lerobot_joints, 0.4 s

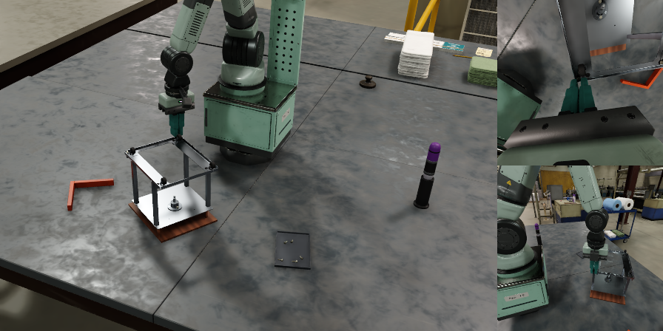R joints -8 21 -25 139 22 22 86, 308 -109 203, 2 -2 -100, 85 -52 3, 6. Camera 1627 648 1026, -79 -31 -53, -39 92 4
{"j1.pos": -8.1, "j2.pos": 21.0, "j3.pos": -24.8, "j4.pos": 138.8, "j5.pos": 22.3, "j6.pos": 21.8, "j7.pos": 85.6, "grip.pos": 7}

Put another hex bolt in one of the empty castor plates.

{"j1.pos": -7.8, "j2.pos": 21.2, "j3.pos": -24.5, "j4.pos": 138.9, "j5.pos": 22.7, "j6.pos": 21.4, "j7.pos": 85.3, "grip.pos": 7}
